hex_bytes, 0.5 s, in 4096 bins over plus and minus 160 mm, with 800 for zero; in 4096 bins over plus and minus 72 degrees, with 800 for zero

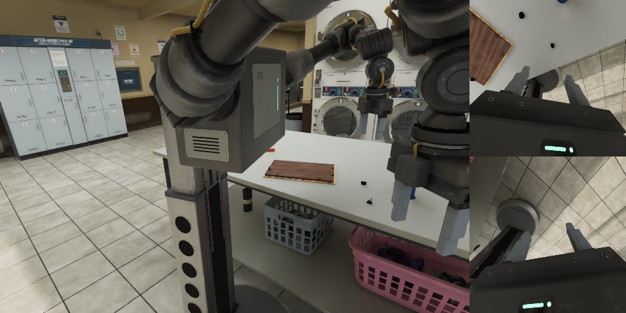R 262 232 313, 0 100 0, 16 1 -99, 70. L 457 228 838, 0 100 0, 17 0 -99, 70. Base. Camera 492, -2 32 95, 100 5 0

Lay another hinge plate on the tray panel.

8D778F7FF7FC8077C65D27EB7118037FE7FF7C85D88028009D9
